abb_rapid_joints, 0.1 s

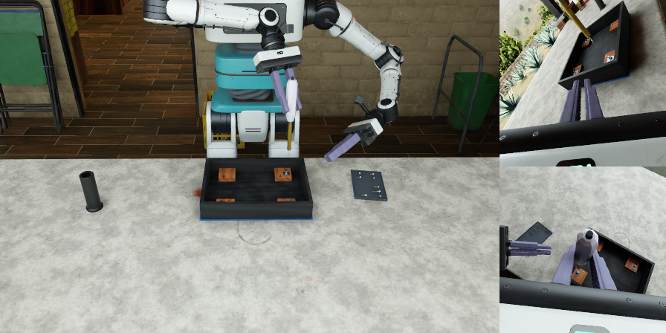R joints 107 7 -97 113 -117 74 -91, 453 100 257, 59 27 -76, 40 -92 -1, 28. L joints -15 56 -7 106 124 -37 62, 452 229 90, 55 -77 -33, -77 -32 -55, 9. Torso joints 354. Base. Camera 1538 -31 781, -83 1 -56, 1 100 0
T_ROB_R: MoveAbsJ [106.9,7.4,-97.0,112.5,-117.2,74.5,-91.0], vmax, fine, tool0;
T_ROB_R: g_MoveTo 28.1;
T_ROB_L: MoveAbsJ [-14.5,56.3,-7.0,105.6,124.0,-36.8,62.1], vmax, fine, tool0;
T_ROB_L: g_MoveTo 8.6;
Set_torso [353.5];
Set_base [0.0,0.0,0.0];

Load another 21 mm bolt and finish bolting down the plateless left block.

T_ROB_R: MoveAbsJ [107.4,16.8,-97.9,121.5,-118.0,73.9,-92.1], vmax, fine, tool0;
T_ROB_R: g_MoveTo 0.2;
T_ROB_L: MoveAbsJ [-13.3,58.5,-7.7,106.4,119.7,-36.5,59.3], vmax, fine, tool0;
T_ROB_L: g_MoveTo 9.3;
